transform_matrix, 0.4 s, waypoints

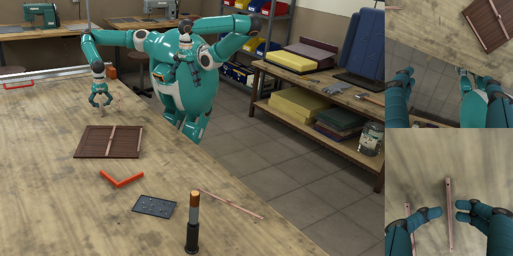R 377 -267 47, 0 -1 -100, 83 -56 1, 21, tips 0 -20 129, 12 18 130, -12 19 130. L 330 290 340, 0 0 -100, 0 -100 0, 126, tips 0 75 145, 12 -74 147, -12 -74 147. Base. Camera 1532 1218 890, -72 -52 -47, -61 79 5
right matrix: 0.561 0.828 0.001 0.377 0.828 -0.561 -0.007 -0.267 -0.005 0.005 -1.000 0.047; gripper: 0.021; thumb: 0.000 -0.020 0.129; index: 0.012 0.018 0.130; middle: -0.012 0.019 0.130
left matrix: 1.000 0.001 -0.004 0.330 0.001 -1.000 -0.001 0.290 -0.004 0.001 -1.000 0.340; gripper: 0.126; thumb: 0.000 0.075 0.145; index: 0.012 -0.074 0.147; middle: -0.012 -0.074 0.147
base: 0.000 0.000 0.000

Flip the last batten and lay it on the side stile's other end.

right matrix: 0.561 0.828 0.003 0.377 0.828 -0.561 -0.008 -0.267 -0.005 0.007 -1.000 0.032; gripper: 0.022; index: 0.012 0.019 0.130
left matrix: 1.000 0.000 -0.001 0.329 0.000 -1.000 -0.002 0.289 -0.001 0.002 -1.000 0.340
